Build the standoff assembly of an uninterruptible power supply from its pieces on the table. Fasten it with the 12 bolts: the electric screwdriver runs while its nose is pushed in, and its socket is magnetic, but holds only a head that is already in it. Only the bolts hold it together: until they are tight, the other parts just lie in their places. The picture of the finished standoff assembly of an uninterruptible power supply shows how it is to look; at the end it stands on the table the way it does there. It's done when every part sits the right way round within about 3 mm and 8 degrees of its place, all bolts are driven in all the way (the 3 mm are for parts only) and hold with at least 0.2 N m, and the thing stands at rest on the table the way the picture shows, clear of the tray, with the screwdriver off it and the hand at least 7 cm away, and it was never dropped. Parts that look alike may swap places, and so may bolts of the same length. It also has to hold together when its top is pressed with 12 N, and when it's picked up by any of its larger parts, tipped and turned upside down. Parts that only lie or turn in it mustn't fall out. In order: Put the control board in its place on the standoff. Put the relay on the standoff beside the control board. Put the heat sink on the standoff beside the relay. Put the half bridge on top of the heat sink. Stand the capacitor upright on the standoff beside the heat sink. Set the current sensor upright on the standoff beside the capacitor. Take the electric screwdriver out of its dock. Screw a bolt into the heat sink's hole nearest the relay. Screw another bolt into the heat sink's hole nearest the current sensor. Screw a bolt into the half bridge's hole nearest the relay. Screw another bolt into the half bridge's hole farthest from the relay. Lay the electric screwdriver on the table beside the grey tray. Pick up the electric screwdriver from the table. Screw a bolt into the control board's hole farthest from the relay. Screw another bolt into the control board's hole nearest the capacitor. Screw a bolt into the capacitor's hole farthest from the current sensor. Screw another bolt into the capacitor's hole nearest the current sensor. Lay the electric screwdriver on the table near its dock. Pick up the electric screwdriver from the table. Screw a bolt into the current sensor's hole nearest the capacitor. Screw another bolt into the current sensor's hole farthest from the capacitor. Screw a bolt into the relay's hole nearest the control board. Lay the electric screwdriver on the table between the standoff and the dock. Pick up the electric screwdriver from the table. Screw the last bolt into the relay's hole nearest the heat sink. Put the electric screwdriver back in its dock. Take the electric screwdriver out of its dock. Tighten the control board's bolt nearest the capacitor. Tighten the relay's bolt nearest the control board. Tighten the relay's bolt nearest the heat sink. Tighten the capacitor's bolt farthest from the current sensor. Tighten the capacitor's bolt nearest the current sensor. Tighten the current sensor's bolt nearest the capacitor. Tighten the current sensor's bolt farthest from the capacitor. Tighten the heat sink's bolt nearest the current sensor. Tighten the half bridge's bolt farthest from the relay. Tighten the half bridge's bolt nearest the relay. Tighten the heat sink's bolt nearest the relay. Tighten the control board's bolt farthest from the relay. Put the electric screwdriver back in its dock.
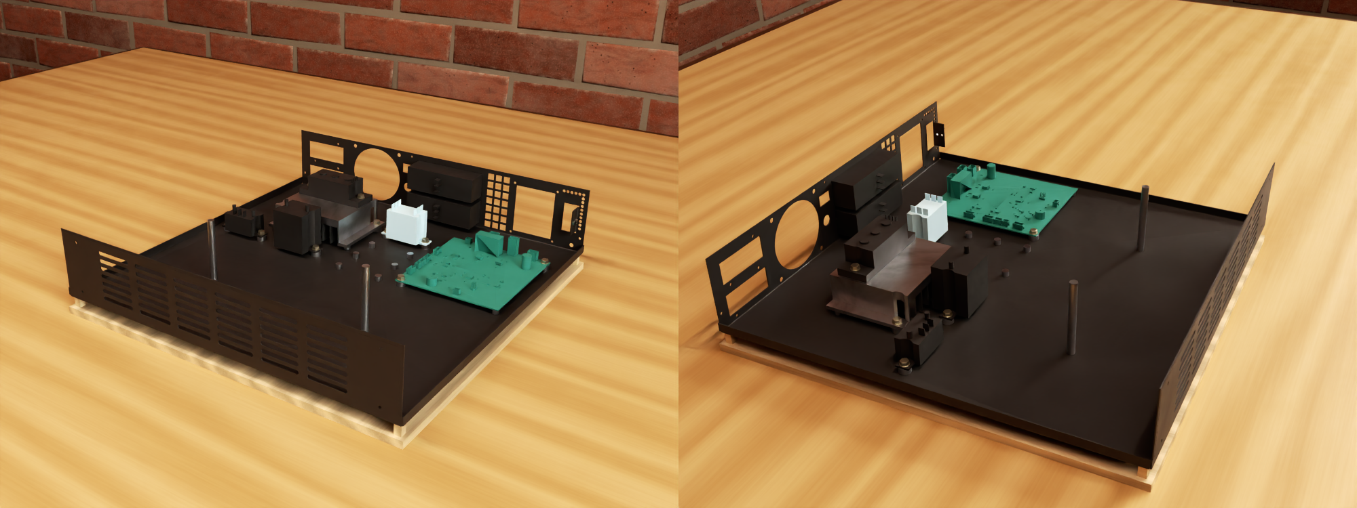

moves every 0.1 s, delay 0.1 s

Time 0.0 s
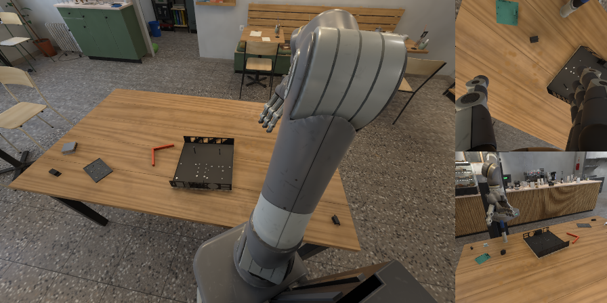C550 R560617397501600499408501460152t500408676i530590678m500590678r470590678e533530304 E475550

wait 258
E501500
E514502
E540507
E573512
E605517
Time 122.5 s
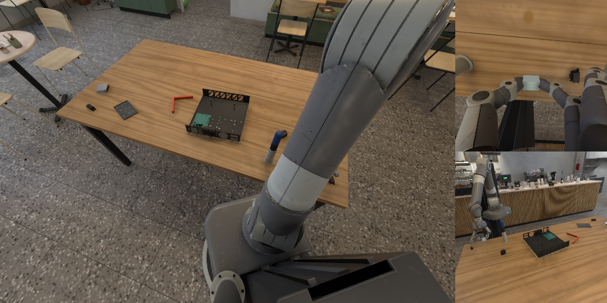C558 R597672348500600502594500467025t500475676i530606671m500523678r470606671e544529306 E485558

R499448499
R500448499
R501448499
R501447501
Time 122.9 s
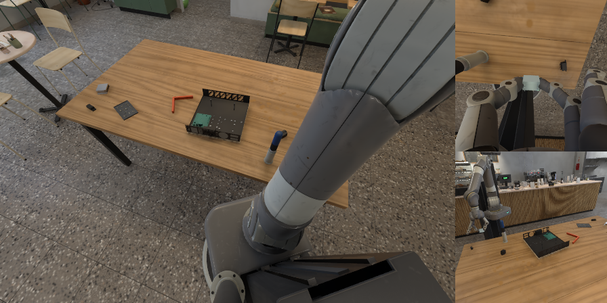C558 R597652348500600502594500467025t500475676i530606671m500523678r470606671e540525293 E485558

R499449503
R495457509
R490466516
R482478525499499500500
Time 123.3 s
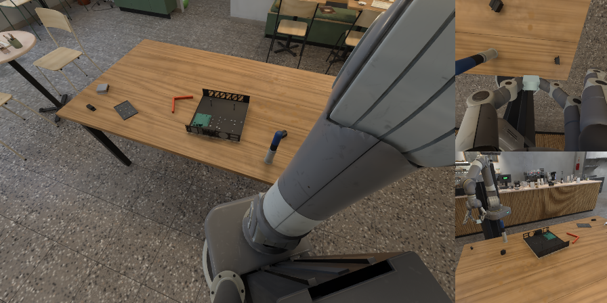C558 R596631350500600502594500467025t500475676i530606671m500523678r470606671e536524281 E485558

R475488533
R471495538
R471498542500499500500
R469500541
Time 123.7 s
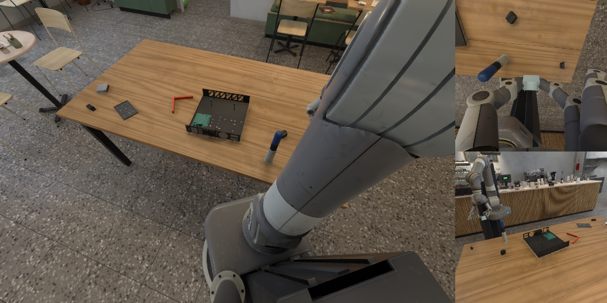C558 R586624363501600501595500468024t500475676i530606671m500523678r470606671e536524285 E485558

R466500539500499500500
R463499537
R461499534
R458500530501499500500
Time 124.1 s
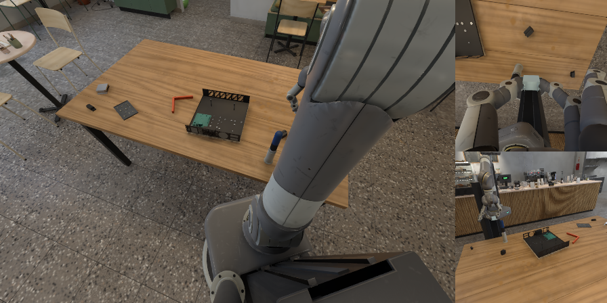C558 R572624381501600500595499469024t500475676i530606671m500523678r470606671e534525295 E485558

R455500527
R454499525500499501500
R454498523500498501500
R455500523
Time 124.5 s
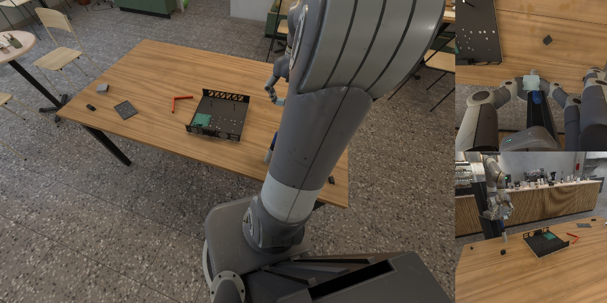C558 R552624393501600500595499470024t500475676i530606671m500523678r470606671e531527302 E485558

R454501522
R453501521500499500500
R452500520
R451500516e491506514
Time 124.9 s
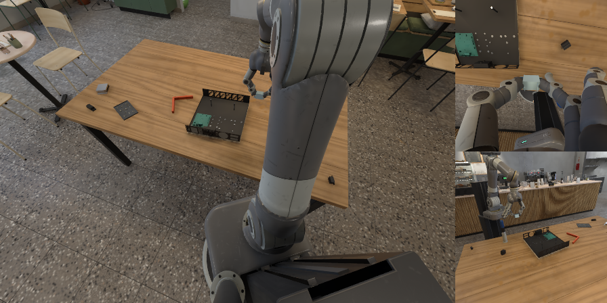C558 R532624403501600500596499472024t500475676i530606671m500523678r470606671e526529309 E485558

R450500513
R451500512501499500500
R450501513
R450501514500499500500
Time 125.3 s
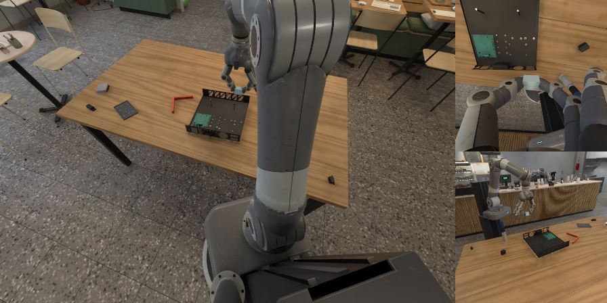C558 R507624411502600500596498473024t500475676i530606671m500522678r470606671e519534317 E485558

R451502515
R456507513
R463514510
R474525506m500492498
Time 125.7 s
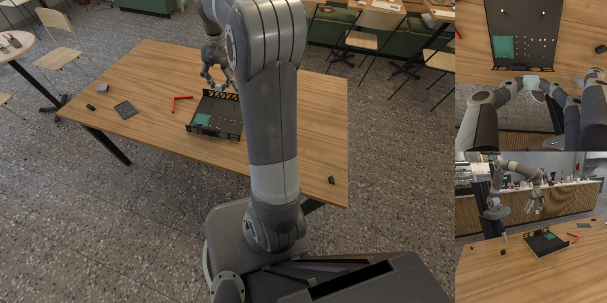C558 R487626417502600500596498473024t500475676i530606671m500522678r470606671e511539325 E485558

R484535504
R493544501
R498549500
R500551500
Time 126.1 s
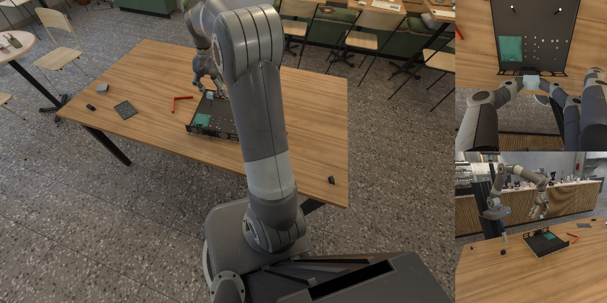C558 R481643418502600499596498473024t500475676i530606671m500522678r470606671e508544331 E485558

R500551500
R500546500
R500540500e499511513
R501529500
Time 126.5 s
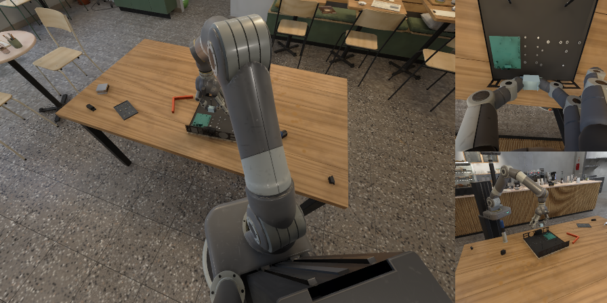C558 R480662418502600499596498473024t500475676i530606671m500522678r470606671e506549336 E485558

R502518500
R501508500
hold
hold
